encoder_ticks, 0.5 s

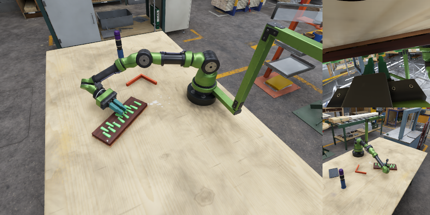R joints 23 80 15 38 -45 165 -32, 450 -16 814, -54 78 -32, -82 -57 0, 15. Camera 520 583 1430, -29 -63 -72, -91 41 1
2310,2961,2219,2484,1537,3921,1688,15

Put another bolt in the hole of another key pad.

2362,2757,2110,2800,1988,3512,1963,12
